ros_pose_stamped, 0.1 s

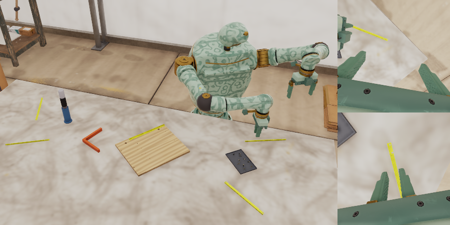R 509 73 62, -1 -1 -100, -99 16 1, 22. L 506 268 285, 1 1 -100, 0 100 1, 110. Base. Camera 1709 -680 1240, -77 17 -61, 22 98 0
right_pose: {position: {x: 0.5088, y: 0.0730, z: 0.0617}, orientation: {x: 0.650, y: -0.760, z: 0.001, w: 0.005}}
right_gripper: {position: 0.0225}
left_pose: {position: {x: 0.5060, y: 0.2677, z: 0.2846}, orientation: {x: 0.002, y: 1.000, z: 0.004, w: 0.003}}
left_gripper: {position: 0.1100}
base: {forward: 0.0000, left: 0.0000, turn_left: 0.000}

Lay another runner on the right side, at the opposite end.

right_pose: {position: {x: 0.5094, y: 0.0732, z: 0.0308}, orientation: {x: 0.653, y: -0.757, z: 0.001, w: 0.003}}
right_gripper: {position: 0.0170}
left_pose: {position: {x: 0.5060, y: 0.2676, z: 0.2845}, orientation: {x: 0.002, y: 1.000, z: 0.004, w: 0.003}}
